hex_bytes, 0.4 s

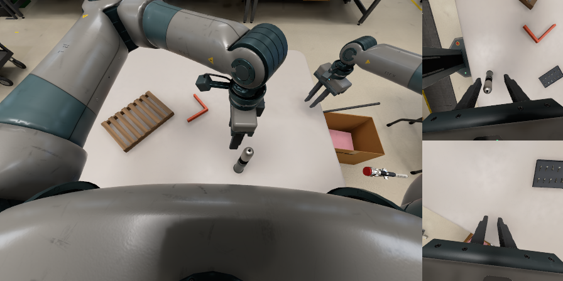R 474 592 474, 0 100 0, -38 0 93, 28. L 67 419 213, 0 100 0, 3 0 100, 66. Base. Camera 709, 0 91 42, 100 0 0

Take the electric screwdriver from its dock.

8038027FF800800800C768048008008008008007A367F5B6808
